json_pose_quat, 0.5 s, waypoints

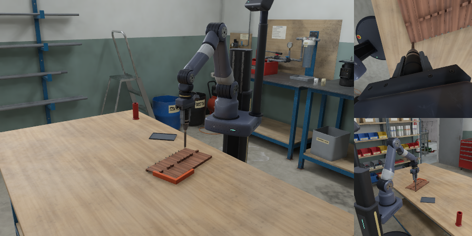R 475 -70 167, 0 0 -100, 99 -15 0, 36. Base. Camera 1839 624 660, -84 -46 -30, -48 88 0
{"arm": {"position": [0.475, -0.070, 0.167], "rotation": [0.001, 0.757, 0.654, -0.003], "gripper": 0.036}, "base": [0.000, 0.000, 0.000]}

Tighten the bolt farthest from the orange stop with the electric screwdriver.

{"arm": {"position": [0.475, -0.070, 0.165], "gripper": 0.001}}
